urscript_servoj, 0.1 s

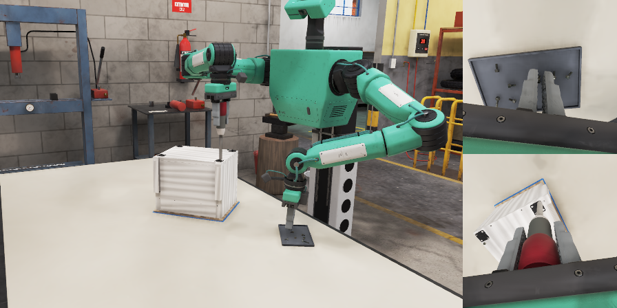R joints 94 1 -83 75 -88 97 -35, 591 115 339, -1 1 -100, 95 32 -1, 36. L joints 53 64 -81 112 65 -69 -4, 476 331 32, 5 -5 -100, -82 -58 -1, 7. Torso joints 669. Base. Camera 1371 1210 559, -58 -78 -24, -80 60 2
servoj([1.6370, 0.0156, -1.4479, 1.3045, -1.5330, 1.7015, -0.6049]) # right
rq_move(171) # right
servoj([0.9173, 1.1187, -1.4122, 1.9587, 1.1370, -1.2108, -0.0774]) # left
rq_move(239) # left
set_torso([0.669])
set_base([0.000, 0.000, 0.0000])

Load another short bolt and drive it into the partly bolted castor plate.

servoj([1.6371, 0.0164, -1.4475, 1.3064, -1.5311, 1.7029, -0.6036]) # right
rq_move(193) # right
rq_move(235) # left
set_base([0.000, 0.000, 0.0001])
